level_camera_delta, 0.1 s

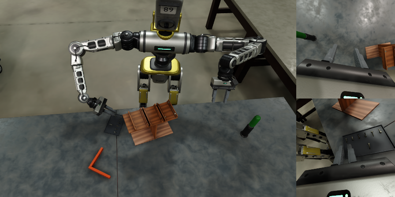R -194 1083 736, 81 57 -12, -22 11 -97, 13. L 394 818 644, -2 91 -42, -100 0 4, 50. Base. Camera 1880, 2 78 62, 100 -3 0

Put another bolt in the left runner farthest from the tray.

R501506499 L500500500 B500500500
